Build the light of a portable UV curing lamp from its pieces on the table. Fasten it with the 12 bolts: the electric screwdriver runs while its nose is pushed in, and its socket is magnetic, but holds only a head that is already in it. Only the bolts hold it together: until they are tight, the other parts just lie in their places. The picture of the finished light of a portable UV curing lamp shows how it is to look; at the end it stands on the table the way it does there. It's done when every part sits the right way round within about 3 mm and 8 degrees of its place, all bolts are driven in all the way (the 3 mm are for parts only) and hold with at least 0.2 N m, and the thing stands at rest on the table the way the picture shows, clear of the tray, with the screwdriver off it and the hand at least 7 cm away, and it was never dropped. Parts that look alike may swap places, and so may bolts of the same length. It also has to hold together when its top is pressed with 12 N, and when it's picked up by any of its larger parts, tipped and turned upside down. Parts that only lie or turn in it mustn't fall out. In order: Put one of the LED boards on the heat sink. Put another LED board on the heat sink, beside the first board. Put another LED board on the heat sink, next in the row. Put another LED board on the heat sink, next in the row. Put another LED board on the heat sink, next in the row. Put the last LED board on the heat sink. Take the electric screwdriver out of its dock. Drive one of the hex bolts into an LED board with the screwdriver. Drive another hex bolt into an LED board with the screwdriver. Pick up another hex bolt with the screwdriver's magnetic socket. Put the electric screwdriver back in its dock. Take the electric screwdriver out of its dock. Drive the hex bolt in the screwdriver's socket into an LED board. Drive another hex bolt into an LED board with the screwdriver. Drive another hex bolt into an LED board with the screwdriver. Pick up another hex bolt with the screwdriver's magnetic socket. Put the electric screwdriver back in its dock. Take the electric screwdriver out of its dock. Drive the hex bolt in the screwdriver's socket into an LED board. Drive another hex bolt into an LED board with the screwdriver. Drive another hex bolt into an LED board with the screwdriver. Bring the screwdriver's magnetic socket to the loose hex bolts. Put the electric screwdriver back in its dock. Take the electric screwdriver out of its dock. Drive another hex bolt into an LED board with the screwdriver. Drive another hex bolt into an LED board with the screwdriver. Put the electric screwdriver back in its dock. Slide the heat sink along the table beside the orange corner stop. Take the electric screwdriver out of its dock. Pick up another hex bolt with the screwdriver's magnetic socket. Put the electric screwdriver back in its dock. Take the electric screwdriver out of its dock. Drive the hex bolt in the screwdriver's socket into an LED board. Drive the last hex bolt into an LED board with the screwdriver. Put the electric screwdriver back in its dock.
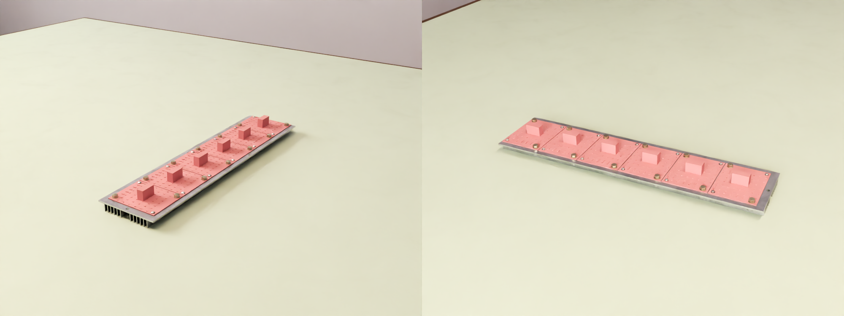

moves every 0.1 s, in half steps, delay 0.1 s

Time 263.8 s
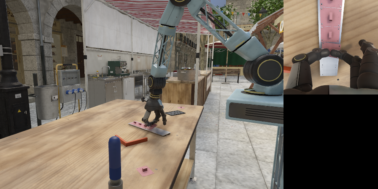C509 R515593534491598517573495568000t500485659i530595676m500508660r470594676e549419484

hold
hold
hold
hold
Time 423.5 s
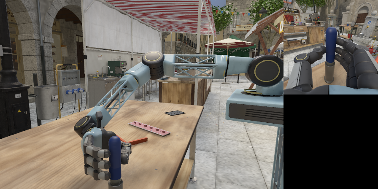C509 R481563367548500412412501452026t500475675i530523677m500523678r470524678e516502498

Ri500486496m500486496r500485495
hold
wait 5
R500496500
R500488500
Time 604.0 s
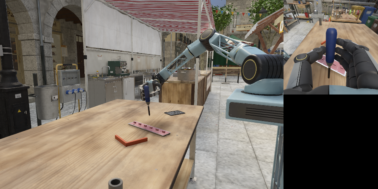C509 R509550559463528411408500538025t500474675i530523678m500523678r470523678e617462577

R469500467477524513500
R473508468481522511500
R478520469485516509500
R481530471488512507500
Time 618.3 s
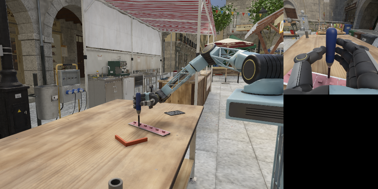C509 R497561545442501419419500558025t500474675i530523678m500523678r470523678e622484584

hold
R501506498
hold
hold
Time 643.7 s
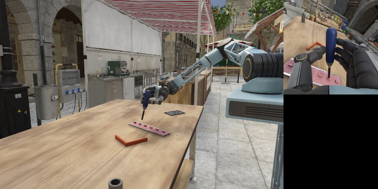C509 R509554539433519429427464558025t500474675i530523678m500523678r470523678e649472582

R489500536514528478500
R487504537514526476500
R485508541515526474500
R484510547515528474500
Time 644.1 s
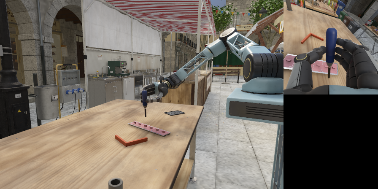C509 R507554547426538445434468568025t500474675i530523678m500523678r470523678e649457577

R484512549512528474500
R483514551513526473500
R479516553513526470500
R480518556513528470500
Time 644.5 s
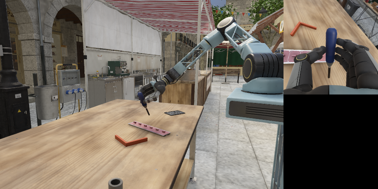C509 R503558558426557464443474578025t500474675i530523678m500523678r470523678e640442570

R484520564510530471500
R489518572508532474500
R494514582504538476500
R500510591502544479500
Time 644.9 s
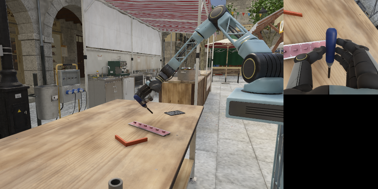C509 R500562572434573484456479587025t500474675i530523678m500523678r470523678e622428560

R503508598499548483500
R508506601497552486500
R517506602496554488500
R526504603495554489500
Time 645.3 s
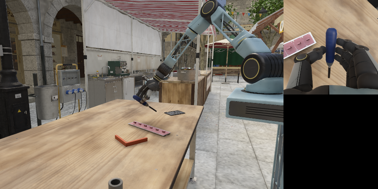C509 R500565593441581504486485598025t500474675i530523678m500523678r470523678e607423552

R530506604495552489500
R533508606494552491500
R540506603494550491500
R548506601493550493500
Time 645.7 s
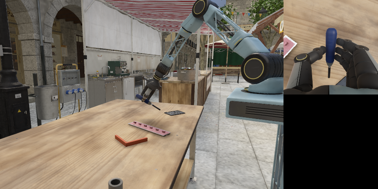C509 R507567616452585520523490597025t500474675i530523678m500523678r470523678e593422545

R556504601493548493500
R560506602493548493500
R562504598492548495500
R563510589491546496500
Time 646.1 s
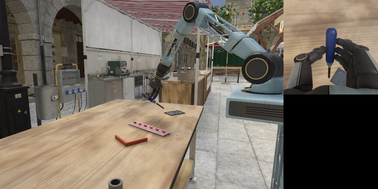C509 R518568638464589529555495583025t500474675i530523678m500523678r470523678e579427542

R564518581492542497500
R559528570495536497500
R550540555495526497500
R541546539497518498500e485550526
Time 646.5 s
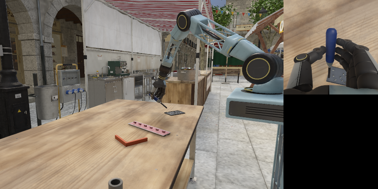C509 R531572656475591532578499563025t500474675i530523678m500523678r470523678e570438545

R533540526498514499500
R522526514500508500500
R516512505
R509504501500502500500
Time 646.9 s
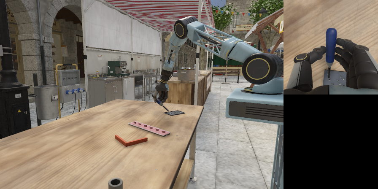C509 R538580662479592533584500554025t500474675i530523678m500523678r470523678e569446549

hold
hold
hold
hold
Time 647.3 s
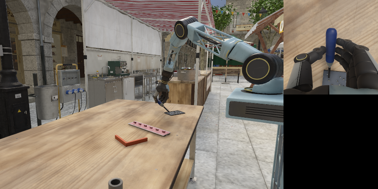C509 R539581663479592533585500553025t500474675i530523678m500523678r470523678e569446550

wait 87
Ri500486495
hold
hold
hold
hold
hold
hold
hold
hold
hold
hold
hold
hold
hold
hold
hold
hold
hold
hold
hold
hold
hold
hold
hold
hold
hold
hold
hold
hold
hold
hold
hold
hold
hold
hold
hold
hold
hold
hold
hold
hold
hold
hold
hold
hold
hold
hold
hold
hold
hold
hold
hold
R503496502500502500500
R508496505500506500500
R517494511500514500500
R527492518500524500500
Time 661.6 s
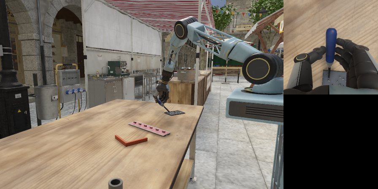C509 R541581664480592534586500551025t500474675i530523678m500523678r470523678e569446550

R538492525500536500500
R547494526500544500500
R555498522498550499500
R558498517499552497500
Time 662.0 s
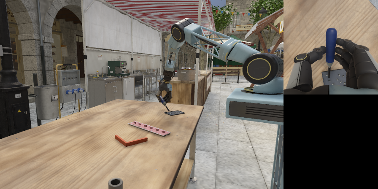C509 R550580669490592537597501525025t500474675i530523678m500523678r470523678e564450548

R563498510501552498500
R563496506501552498500
R565496500499552497500
R558500495499550497500
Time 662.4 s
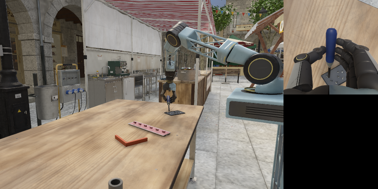C509 R564579671505592538599501486025t500474675i530523678m500523678r470523678e556457545

R555504493501548498500
R547504490501542498500
R534502491498532499500
R520500494498520499500
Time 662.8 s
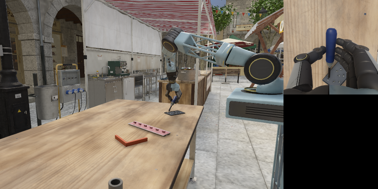C509 R575580669517592534589500454025t500474675i530523678m500523678r470523678e549465543

R511498498500510500500
R504498498500504500500
R501498498
hold
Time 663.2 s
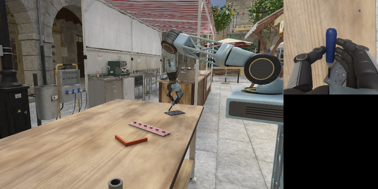C509 R577580669520592533585501448025t500474675i530523678m500523678r470523678e548467543

hold
hold
hold
hold
hold
Rr500485495
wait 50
Ri500486496
hold
hold
hold
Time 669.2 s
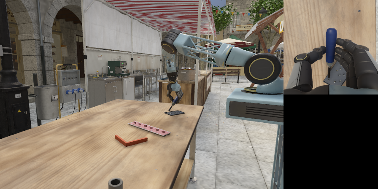C509 R577580669520592533585500448025t500474675i530523678m500523678r470523678e548467543

Ri500486495
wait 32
R501498498
R499498494
R497500491
R493502488
R492506487e486506488
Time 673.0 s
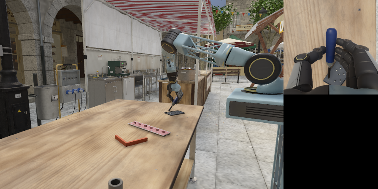C509 R576581668520592533585500448025t500474675i530523678m500523678r470523678e548467542

R492508487
R490510489
R492504490
R494500491
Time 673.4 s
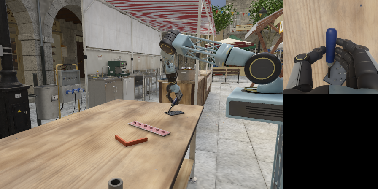C509 R575583665520592533585500448025t500474675i530523678m500523678r470523678e545468540

R497498491
R497498491
R493496488
R493496486
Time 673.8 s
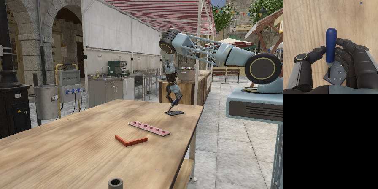C509 R574583663520592533585500448025t500474675i530523678m500523678r470523678e544467539

R493498486
R493498486
R494498487
R496498488
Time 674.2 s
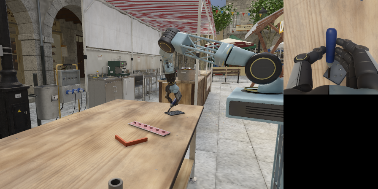C509 R572583660520592533585500448025t500474675i530523678m500523678r470523678e543466536

R502498489
R504496491
R504496491
R500498493500496500500
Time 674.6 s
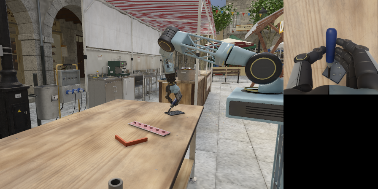C509 R572583658520592533585500448025t500474675i530523678m500523678r470523678e542465535

R491498499500486500500
R481498504500474500500
R473502504500466500500
R467502502500464500500
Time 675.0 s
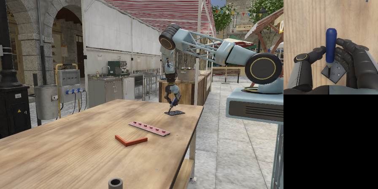C509 R570583658515592535592500460025t500474675i530523678m500523678r470523678e544461535

R464500500500462500500
R463498497500462500500
R467496495500464500500
R469494492499468502500
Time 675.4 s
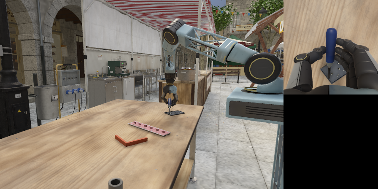C509 R562584658506592538599499487025t500474675i530523678m500523678r470523678e550454538

R476496489499476502500
R483498489502482501500
R487500487502482501500
R488496490499484502500
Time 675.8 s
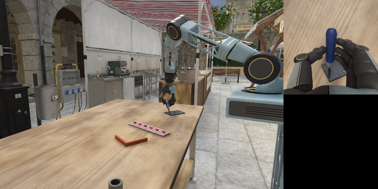C509 R557583656499592538600499505025t500474675i530523678m500523678r470523678e556448539

R489496488499486502500
R489498488500488500500
R492496490
R494498491500496500500
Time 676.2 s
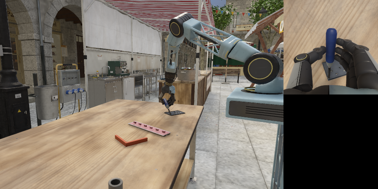C509 R554583654495592538599500514025t500474675i530523678m500523678r470523678e560444540

R496500492
R497500493
R499500494
R499502494
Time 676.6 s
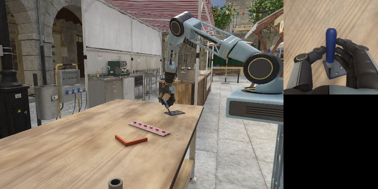C509 R554583653494593538599500516025t500474675i530523678m500523678r470523678e560443540

R502502494
R501502491
R499504490
R499504490
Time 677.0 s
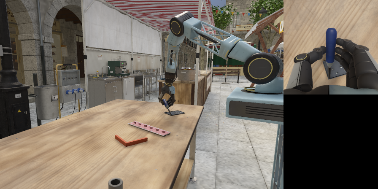C509 R554584652494592538599500516025t500474675i530523678m500523678r470523678e560443540

R501504491
R501504491
hold
hold
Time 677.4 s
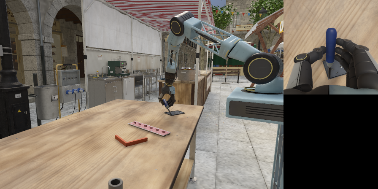C509 R554584651494592538599500516025t500474675i530523678m500523678r470523678e560442540

hold
hold
hold
hold
